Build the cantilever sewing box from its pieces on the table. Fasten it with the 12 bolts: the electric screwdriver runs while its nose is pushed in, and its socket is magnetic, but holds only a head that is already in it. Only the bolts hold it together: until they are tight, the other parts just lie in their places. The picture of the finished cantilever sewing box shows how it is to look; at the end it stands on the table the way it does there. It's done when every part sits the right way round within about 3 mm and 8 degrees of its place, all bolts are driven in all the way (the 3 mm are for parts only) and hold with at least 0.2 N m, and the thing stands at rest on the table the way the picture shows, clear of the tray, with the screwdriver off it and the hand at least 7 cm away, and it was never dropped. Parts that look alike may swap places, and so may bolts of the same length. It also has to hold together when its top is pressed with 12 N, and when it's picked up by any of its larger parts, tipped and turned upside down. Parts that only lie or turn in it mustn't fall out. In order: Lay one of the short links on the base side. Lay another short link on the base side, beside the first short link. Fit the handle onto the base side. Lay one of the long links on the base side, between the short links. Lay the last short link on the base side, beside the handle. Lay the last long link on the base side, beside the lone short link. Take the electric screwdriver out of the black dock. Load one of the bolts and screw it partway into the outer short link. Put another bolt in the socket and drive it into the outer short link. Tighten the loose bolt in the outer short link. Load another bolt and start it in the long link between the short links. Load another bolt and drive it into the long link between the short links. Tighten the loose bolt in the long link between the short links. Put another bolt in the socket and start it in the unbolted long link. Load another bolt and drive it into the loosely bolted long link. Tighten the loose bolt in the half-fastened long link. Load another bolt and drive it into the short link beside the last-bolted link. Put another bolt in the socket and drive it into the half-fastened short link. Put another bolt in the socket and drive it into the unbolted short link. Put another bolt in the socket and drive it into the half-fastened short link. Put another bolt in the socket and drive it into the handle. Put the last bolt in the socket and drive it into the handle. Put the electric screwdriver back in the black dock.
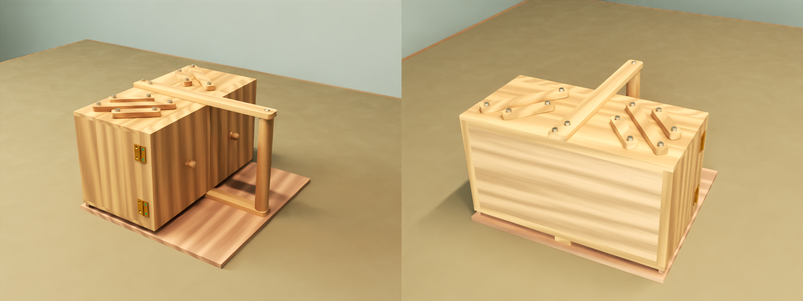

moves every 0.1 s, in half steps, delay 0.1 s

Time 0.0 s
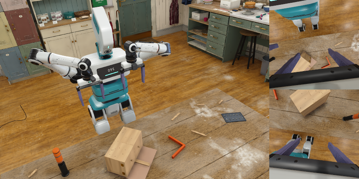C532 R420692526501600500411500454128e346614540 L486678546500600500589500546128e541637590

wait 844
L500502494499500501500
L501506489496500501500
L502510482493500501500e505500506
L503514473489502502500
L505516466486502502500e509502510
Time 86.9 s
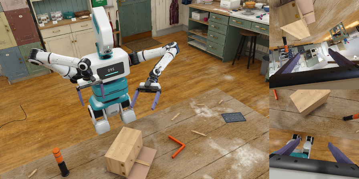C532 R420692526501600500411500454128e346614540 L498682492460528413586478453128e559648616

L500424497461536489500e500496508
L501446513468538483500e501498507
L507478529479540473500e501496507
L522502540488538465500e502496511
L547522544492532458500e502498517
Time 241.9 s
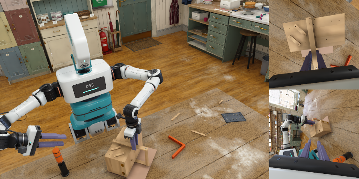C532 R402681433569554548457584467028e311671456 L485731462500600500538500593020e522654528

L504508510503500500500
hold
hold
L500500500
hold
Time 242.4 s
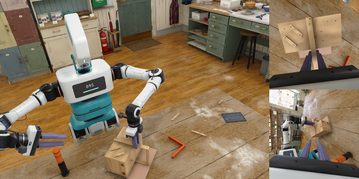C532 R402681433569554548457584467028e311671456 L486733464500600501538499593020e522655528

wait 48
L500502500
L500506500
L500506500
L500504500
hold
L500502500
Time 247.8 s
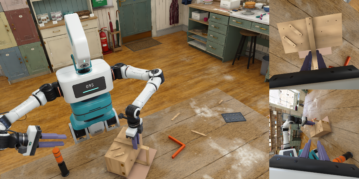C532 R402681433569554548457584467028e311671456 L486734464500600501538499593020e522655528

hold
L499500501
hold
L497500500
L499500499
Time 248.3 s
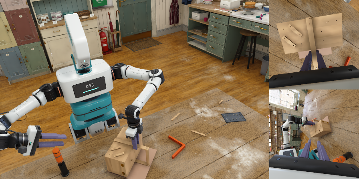C532 R402681433569554548457584467028e311671456 L486734464500600501538499593020e522655528

L500500497
hold
L501502499
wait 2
L500502500
L500504500
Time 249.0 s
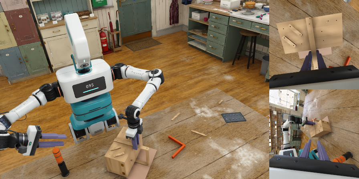C532 R402681433569554548457584467028e311671456 L486734464500600501538499593020e522656528

L500504500
L500506500
R501502499
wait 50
L500506500500500500514
L500506500500500500508
hold
hold
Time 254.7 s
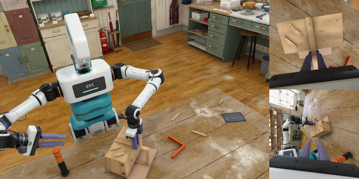C532 R402681433569554548457584467028e311671456 L486735464500600501538499593027e522656528

hold
L500488500
L501476499
L501468499
L500468500
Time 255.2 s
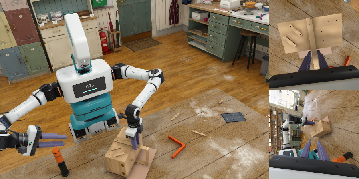C532 R402681433569554548457584467028e311671456 L486732464500600501538499593028e522654528

L500472500
L500480500
R500500500 L500490500
L500496500
hold
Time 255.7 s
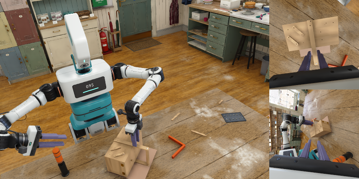C532 R402681433569554548457584467028e311671456 L486726464500600501538499593028e522652529

hold
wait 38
L501500501
L514492506500494500500
L532482515500488500500
L550472526500484500500
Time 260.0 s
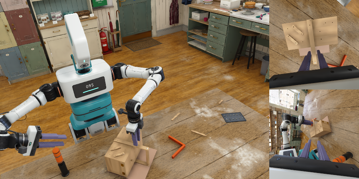C532 R402681433569554548457584467028e311671456 L489724465500600501534499594028e524651531

L565464533500478500500
L576466540500474500500e530484561
L584476543500472500500
L585484545500472500500
L587488546501472499500
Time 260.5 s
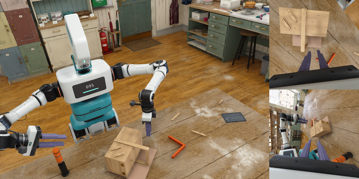C532 R402681433569554548457584467028e311671456 L510717476500600500510500599028e532649548

L587494546501474499500
L588498545500474500500
L590498543500472500500e514504552
L588498545501472499500
L588498545501474499500
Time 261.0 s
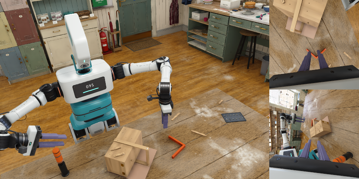C532 R402681433569554548457584467028e311671456 L534716489500600500484500599028e537651564

L590498543501474499504
L590500541500472500500
L590502541499472499506
L588508542500472497500
L585514545501472499512
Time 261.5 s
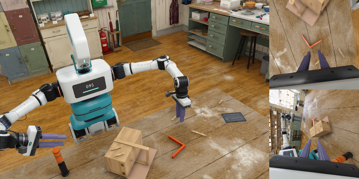C532 R402681433569554548457584467028e311671456 L559716501500600500458500591034e538654573

L585526545501470499500e502506514
L584536543499470499519
L578546540499470499500
L573556537501468499525
L562566531501470499500
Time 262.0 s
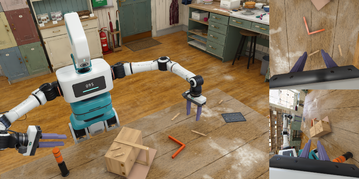C532 R402681433569554548457584467028e311670456 L581727512499600500434499575084e539658574

L550576526500472497527
L540580521499474499500
L534580518499478499516
L528574513500482497500
L524568508500484497500
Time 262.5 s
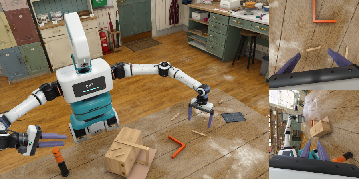C532 R402681433569554548457584467028e311670456 L592748518500600501418499558125e539666569

L517560507499490499503
L508552506500496500500
L503540503500498500500
L501528499
L500514497
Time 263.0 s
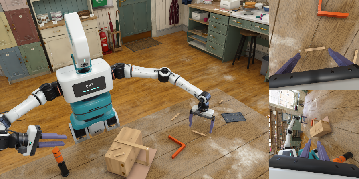C532 R402681433569554548457584467028e311670456 L594761519500600500415499553128e538673564

L500504500
hold
hold
hold
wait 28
L499504499
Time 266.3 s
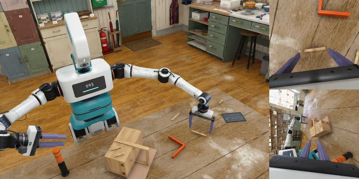C532 R402681433569554548457584467028e311670456 L594762519500600500415500553128e538673564

L497508497
L496510498
L496510498
L497510500
L496510498
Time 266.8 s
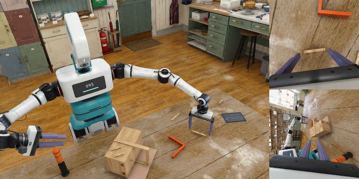C532 R402681433569554548457584467028e311670456 L594764519500600500415500553128e538674563

L496510498
L497510497500502500500
L497510497
L499510499
L499512499
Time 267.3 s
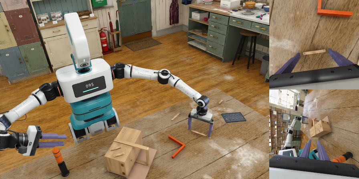C532 R402681433569554548457584467028e311670456 L593767518500600500416500554128e537676563

L496512498
L496510498
L500508500
L500508500
L499508499
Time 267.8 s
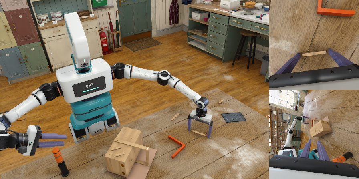C532 R402681433569554548457584467028e311670456 L592770518500600500416500554128e537677562

L499508499
L500500500
hold
hold
hold
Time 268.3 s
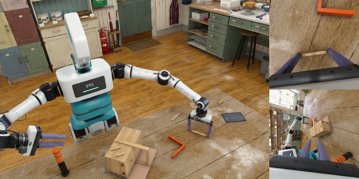C532 R402681433569554548457584467028e311670456 L592770518500600500416500554128e537677562

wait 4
L500502500500500500460
L500502500500500500460
L500500500500500500460
hold
L501502499500500500460
L499502499500500500490
L500502500499500499490
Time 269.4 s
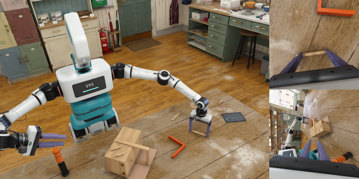C532 R402681433569554548457584467028e311670456 L592770518500600500416500554106e537677562

L500502500500500500490
L500502500500500500500
hold
hold
hold
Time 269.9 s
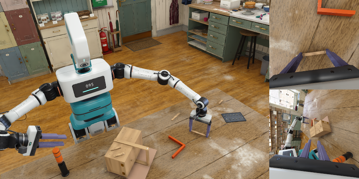C532 R402681433569554548457584467028e311670456 L592770518500600500416500554106e537677562

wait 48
L500486500
L500466500
L495444497500498500500
L483430493500496500500
L472422487500492500500
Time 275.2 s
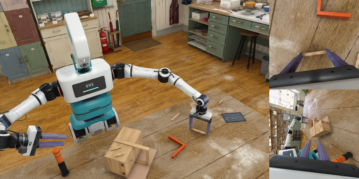C532 R402681433569554548457584467028e311670456 L591761517500600500415500553106e539671568

L461420481500488503500
L449422476500486503500
L439424474501484501500
L432432472501484501500
L427442469501484501500
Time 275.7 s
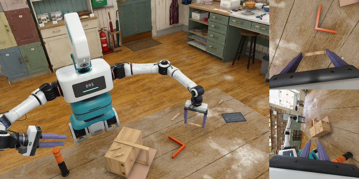C532 R402681433569554548457584467028e311670456 L578739511500600500409500542106e539662576

L420454464501484501500
L414466461500482503500e499482493
L412476458500482503500
L410484457500484503500
L410490457501484501500
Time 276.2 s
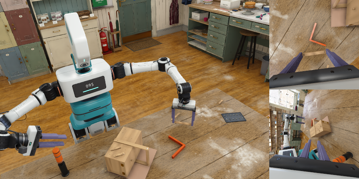C532 R402681433569554548457584467028e311670456 L555729501500600500404500527106e539658574

L408494456500484500500
L406498458499484501500
L407500459500484503500
L407498459500486503500e491486451
L407498459500486500500
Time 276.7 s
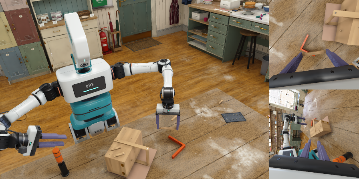C532 R402681433569554548457584467028e311670456 L530728489499600501401499512106e538656562

L409498461500484500500
L410498462500484503500
L412498461499484501500
L409498461499484501500
L407498459500486500500
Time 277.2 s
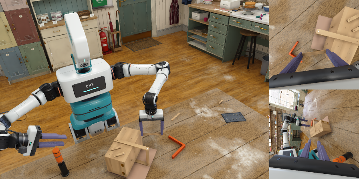C532 R402681433569554548457584467028e311670456 L505727478499600500400500496106e533654546

L408496456500486500500e463486428
L409494455499484501500
L410490457499484501500
L410488459501484501500
L409482458500484500500
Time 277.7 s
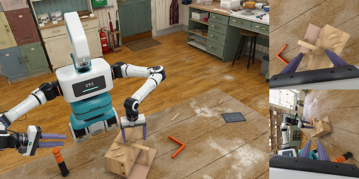C532 R402681433569554548457584467028e311669456 L480725466499600501402499482106e520651526

L412484458499486501500
L419490463499488501500
L441508472499490501500
L465526485499494501500
L486532494
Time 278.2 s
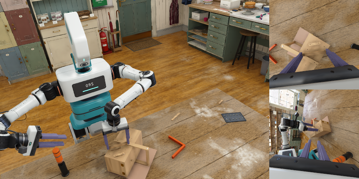C532 R402681433569554548457584467028e311669456 L459724456499600501405499470106e507652514

L497526497
L500516500e496500498
L500506500
hold
hold
